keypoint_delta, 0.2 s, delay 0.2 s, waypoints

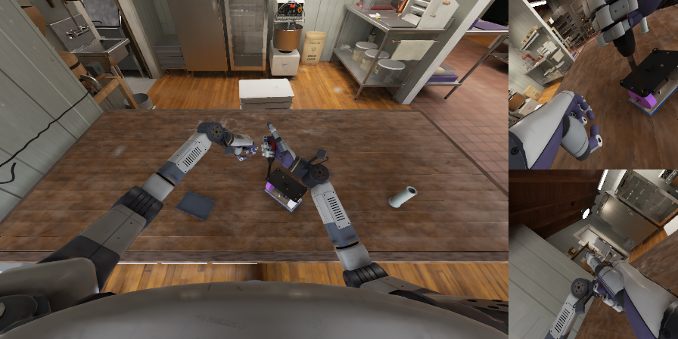R 5 395 409, -98 -17 -10, -8 -15 98, 0, tips 68 94 80, 22 39 72, 5 32 58, -11 30 55, -27 37 67. L -27 566 511, 15 99 0, -85 13 -51, 3, tips 18 -34 107, 18 -60 108, 6 -43 74, -10 -40 66, -21 -39 59. Base. Head 0 52. Camera 697, 0 79 61, 100 0 0

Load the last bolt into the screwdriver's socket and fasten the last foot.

R500500500500500500500500500t496502500i500501499m500502499r500502498l500500498 L500500500497500498504499503t500500500i500500500m500500500r500500500l500500500 B500500500 E500500
